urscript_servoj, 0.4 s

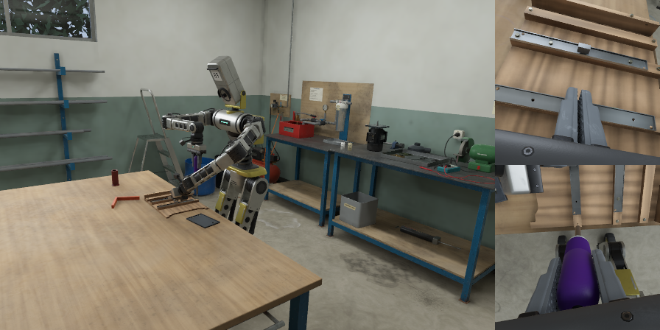R joints 87 7 -90 107 -93 91 90, 320 50 220, 1 0 -100, 17 -98 0, 33. L joints 72 36 -114 80 -26 31 -99, 447 54 52, 0 -79 -61, -100 -1 0, 3. Torso joints 446. Base. Camera 1187 1719 708, -57 -78 -25, -81 58 3
servoj([1.5224, 0.1165, -1.5658, 1.8633, -1.6314, 1.5851, 1.5708]) # right
rq_move(178) # right
servoj([1.2500, 0.6323, -1.9884, 1.3963, -0.4595, 0.5401, -1.7224]) # left
rq_move(248) # left
set_torso([0.446])
set_base([0.000, 0.000, 0.0000])

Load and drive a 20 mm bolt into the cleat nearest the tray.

servoj([1.5145, 0.1141, -1.5747, 1.8569, -1.6418, 1.5778, 1.5673]) # right
rq_move(200) # right
rq_move(240) # left
set_base([0.000, 0.000, -0.0003])
